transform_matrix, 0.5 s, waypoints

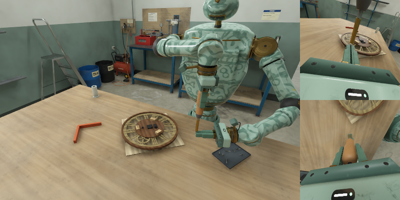R 529 59 264, 0 0 -100, -92 -40 0, 35. L 526 68 100, 35 -93 -10, -94 -35 0, 2. Base. Camera 1099 160 578, -75 -45 -49, -51 86 -1
right matrix: 0.400 -0.917 -0.005 0.529 -0.917 -0.400 0.005 0.059 -0.006 0.002 -1.000 0.264; gripper: 0.035
left matrix: 0.035 -0.937 0.348 0.526 -0.095 -0.350 -0.932 0.068 0.995 0.000 -0.102 0.100; gripper: 0.002
base: 0.000 0.000 0.000

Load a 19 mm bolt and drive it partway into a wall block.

right matrix: 0.400 -0.917 -0.004 0.528 -0.917 -0.400 0.005 0.059 -0.006 0.002 -1.000 0.272; gripper: 0.024
left matrix: 0.035 -0.937 0.348 0.526 -0.095 -0.350 -0.932 0.068 0.995 -0.001 -0.101 0.101; gripper: 0.000
